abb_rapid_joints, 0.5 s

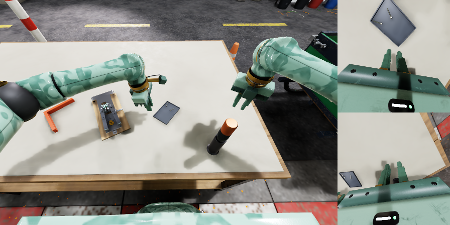R joints 76 53 -67 106 117 -119 119, 492 -276 120, 0 0 -100, -49 -87 0, 20. L joints 83 26 -84 88 105 -94 -8, 535 79 61, 2 -16 -99, -99 12 -4, 15. Torso joints 260. Base. Camera 172 -1 524, 58 -1 -81, -1 -100 0
T_ROB_R: MoveAbsJ [76.2,53.1,-66.7,106.2,117.2,-119.4,119.4], vmax, fine, tool0;
T_ROB_R: g_MoveTo 20.0;
T_ROB_L: MoveAbsJ [83.0,25.7,-84.5,87.7,105.0,-93.9,-8.0], vmax, fine, tool0;
T_ROB_L: g_MoveTo 15.4;
Set_torso [259.9];
Set_base [0.0,0.0,0.0];

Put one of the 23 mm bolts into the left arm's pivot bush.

T_ROB_R: MoveAbsJ [76.3,53.1,-66.8,106.3,117.3,-119.4,119.5], vmax, fine, tool0;
T_ROB_L: MoveAbsJ [81.6,12.5,-86.0,77.4,94.8,-84.1,28.3], vmax, fine, tool0;
T_ROB_L: g_MoveTo 12.4;
